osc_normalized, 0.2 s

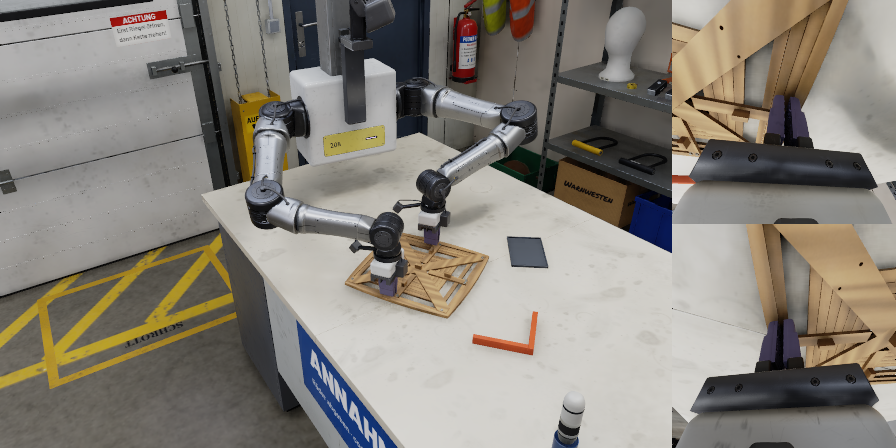R 603 -115 26, 0 0 -100, -68 74 0, 5. L 438 96 27, 0 0 -100, -68 74 0, 5. Base. Camera 1651 -568 896, -82 26 -51, 33 94 -6

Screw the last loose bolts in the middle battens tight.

[-0.012, 0.020, -0.001, 0.000, 0.003, -0.391, 0.58, -0.015, 0.021, 0.000, 0.000, 0.003, -0.391, 0.87, 0.000, 0.000, 0.000]
